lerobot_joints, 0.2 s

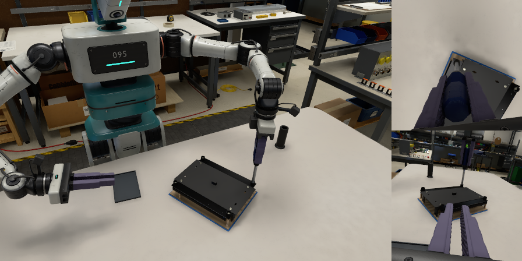R joints 27 62 -55 96 -24 49 -108, 426 -132 168, 17 98 -15, 99 -17 1, 14. L joints 89 51 -89 77 -91 89 -94, 541 352 184, 2 0 -100, 86 -50 1, 29. Torso joints 387. Base. Camera 1091 -165 782, -74 37 -57, 43 90 2
{"right_j1.pos": 27.1, "right_j2.pos": 62.1, "right_j3.pos": -54.5, "right_j4.pos": 96.1, "right_j5.pos": -23.6, "right_j6.pos": 49.4, "right_j7.pos": -108.4, "right_grip.pos": 11, "left_j1.pos": 88.5, "left_j2.pos": 51.0, "left_j3.pos": -89.4, "left_j4.pos": 77.4, "left_j5.pos": -90.9, "left_j6.pos": 88.6, "left_j7.pos": -93.5, "left_grip.pos": 22, "t1.pos": 386.6, "forward.pos": 0.0, "left.pos": 0.0, "turn_left.pos": 0.0}

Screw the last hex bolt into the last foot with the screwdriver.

{"right_j1.pos": 27.2, "right_j2.pos": 62.1, "right_j3.pos": -54.6, "right_j4.pos": 96.1, "right_j5.pos": -23.7, "right_j6.pos": 49.4, "right_j7.pos": -108.2, "right_grip.pos": 11, "left_j1.pos": 88.0, "left_j2.pos": 50.7, "left_j3.pos": -89.6, "left_j4.pos": 76.9, "left_j5.pos": -90.7, "left_j6.pos": 88.4, "left_j7.pos": -93.8, "left_grip.pos": 0, "t1.pos": 386.3, "forward.pos": 0.1, "left.pos": 0.0, "turn_left.pos": 0.0}
